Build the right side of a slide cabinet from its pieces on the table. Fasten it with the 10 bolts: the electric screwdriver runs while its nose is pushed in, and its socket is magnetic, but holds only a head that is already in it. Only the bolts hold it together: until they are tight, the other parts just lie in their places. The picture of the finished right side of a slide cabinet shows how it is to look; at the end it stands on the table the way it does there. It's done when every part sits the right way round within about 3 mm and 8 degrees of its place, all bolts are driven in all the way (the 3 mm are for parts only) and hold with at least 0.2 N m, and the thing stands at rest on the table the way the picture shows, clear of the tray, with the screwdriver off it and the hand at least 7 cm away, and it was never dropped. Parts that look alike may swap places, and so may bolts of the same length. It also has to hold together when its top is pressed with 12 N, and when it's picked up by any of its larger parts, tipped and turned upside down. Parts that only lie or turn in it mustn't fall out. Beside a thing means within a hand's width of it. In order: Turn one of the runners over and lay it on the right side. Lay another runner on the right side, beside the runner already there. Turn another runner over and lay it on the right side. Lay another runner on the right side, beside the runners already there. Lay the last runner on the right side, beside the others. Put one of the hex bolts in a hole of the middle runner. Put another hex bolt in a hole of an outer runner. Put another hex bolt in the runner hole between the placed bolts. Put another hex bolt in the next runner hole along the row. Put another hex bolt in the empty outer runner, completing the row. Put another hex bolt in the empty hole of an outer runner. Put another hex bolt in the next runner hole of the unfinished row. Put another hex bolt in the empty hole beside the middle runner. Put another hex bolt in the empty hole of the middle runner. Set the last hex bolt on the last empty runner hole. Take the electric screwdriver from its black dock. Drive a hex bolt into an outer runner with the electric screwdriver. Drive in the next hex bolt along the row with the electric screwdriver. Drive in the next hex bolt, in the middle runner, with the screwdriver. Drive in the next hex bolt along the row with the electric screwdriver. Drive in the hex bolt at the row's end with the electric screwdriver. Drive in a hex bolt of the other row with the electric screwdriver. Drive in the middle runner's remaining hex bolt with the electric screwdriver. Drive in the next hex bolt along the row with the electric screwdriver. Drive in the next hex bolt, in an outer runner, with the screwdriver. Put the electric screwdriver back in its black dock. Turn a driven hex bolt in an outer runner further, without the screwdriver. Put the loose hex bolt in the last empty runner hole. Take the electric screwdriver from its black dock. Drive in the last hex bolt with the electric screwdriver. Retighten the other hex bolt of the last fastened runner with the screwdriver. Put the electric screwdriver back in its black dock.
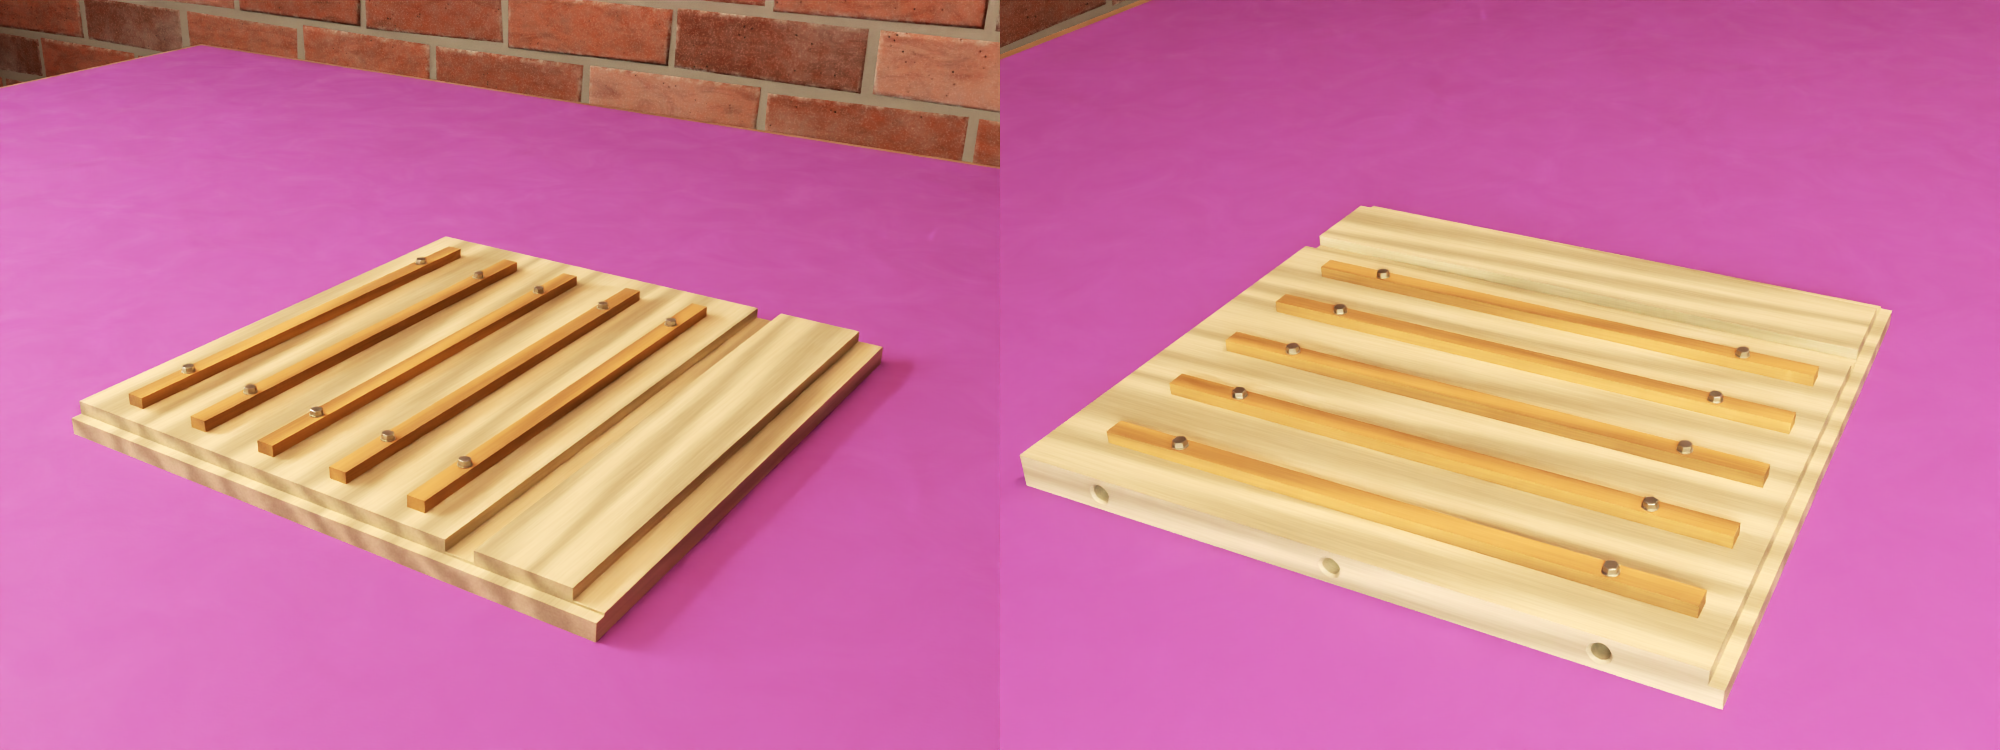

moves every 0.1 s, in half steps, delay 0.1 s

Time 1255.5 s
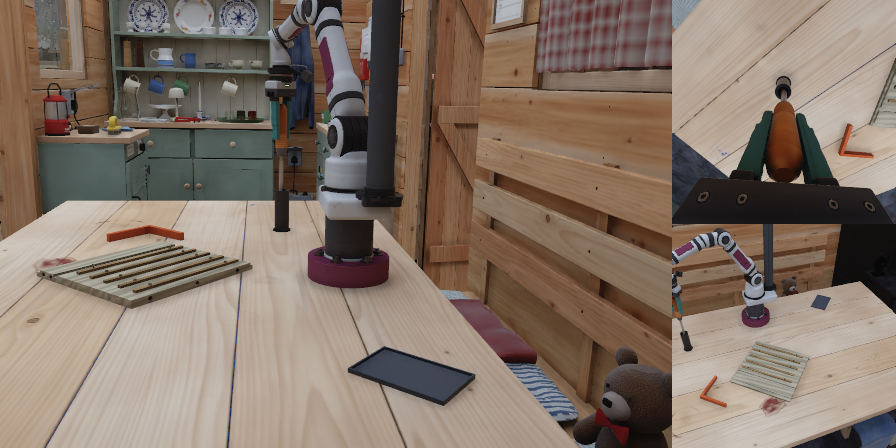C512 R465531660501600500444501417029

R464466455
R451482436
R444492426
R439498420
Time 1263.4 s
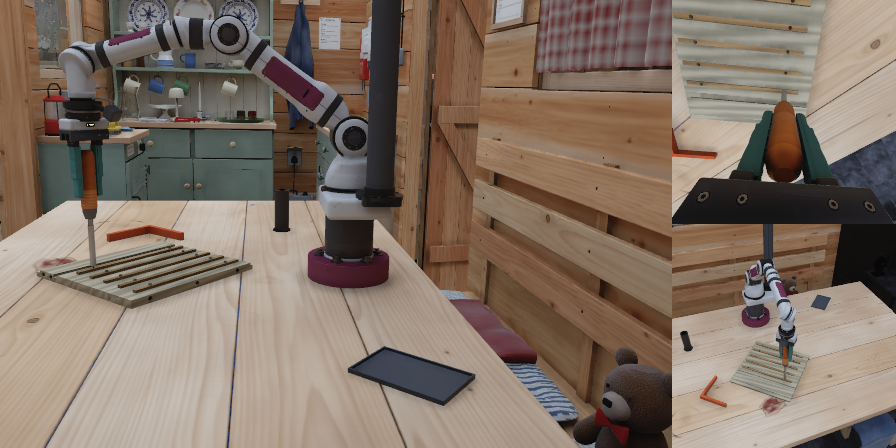C512 R381553548501600500444500417030

hold
R500500500
R499502498
R499504498
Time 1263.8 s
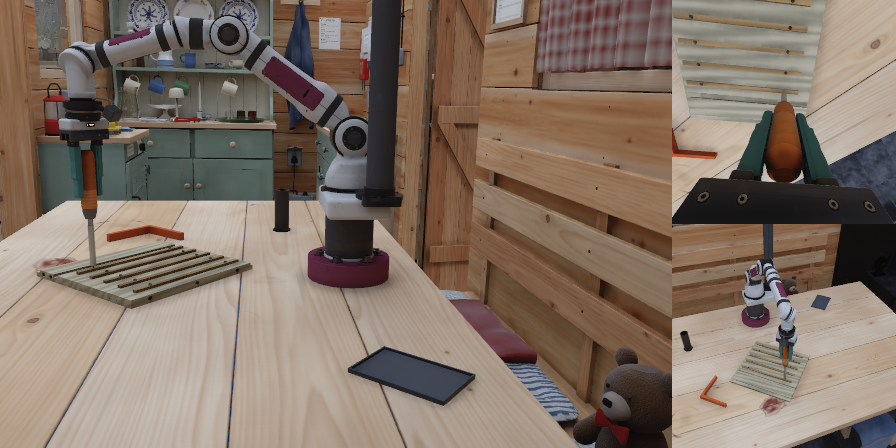C512 R381553548501600500444500417030

R500506500
R500508500
hold
R500508500
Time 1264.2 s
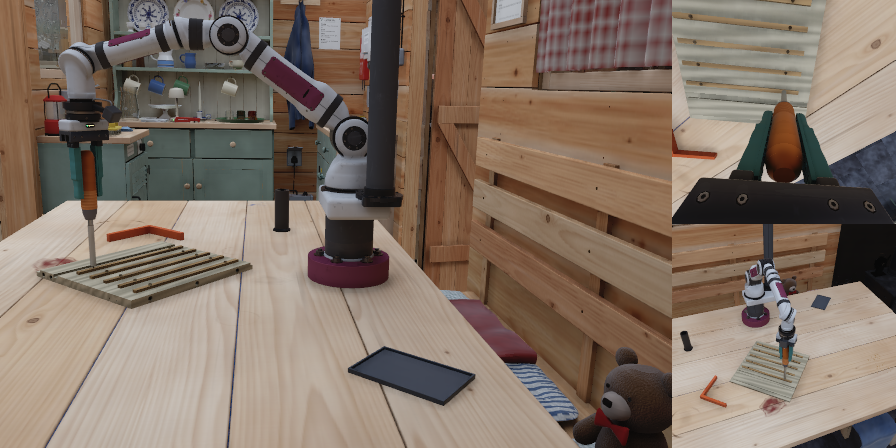C512 R381553548501600500444500417030

hold
hold
R502506499
hold
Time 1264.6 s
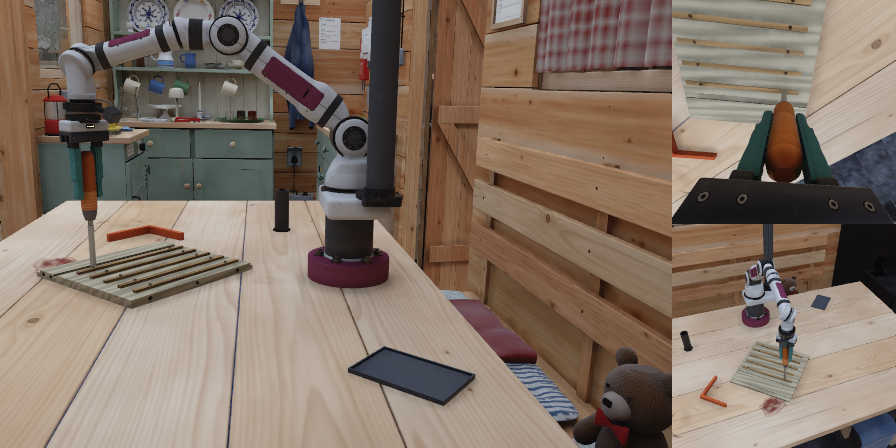C512 R381554548501600500444500417030

hold
hold
hold
R500506500
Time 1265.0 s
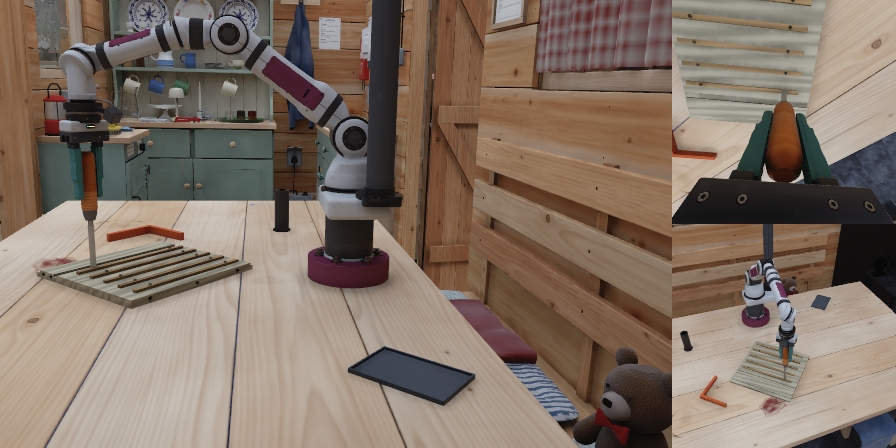C512 R381554548501600500444500417030

hold
R500508500
hold
hold
